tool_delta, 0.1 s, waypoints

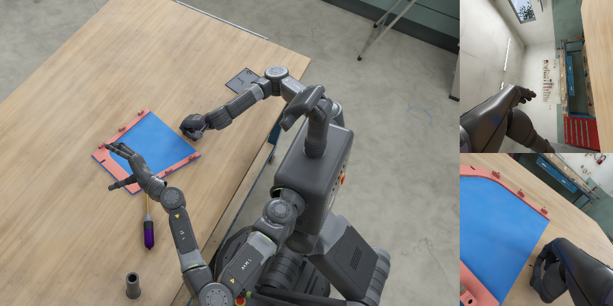R 36 1639 1259, -6 100 -3, -80 -3 60, 0, tips 18 41 104, 20 52 105, 6 45 66, -10 42 58, -21 41 53. L -193 1305 870, -94 33 9, 8 48 -87, 96, tips 15 12 123, 21 -106 124, 4 -107 125, -13 -107 121, -27 -101 104. Base. Camera 1631, 10 80 59, 99 -12 0

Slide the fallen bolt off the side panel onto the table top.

R485501501500500500501t500501501i500500501m500500500r500501499l500501500 L500500500499502500500t500499500i500500500m501500500r500500500l499497499 B500500500
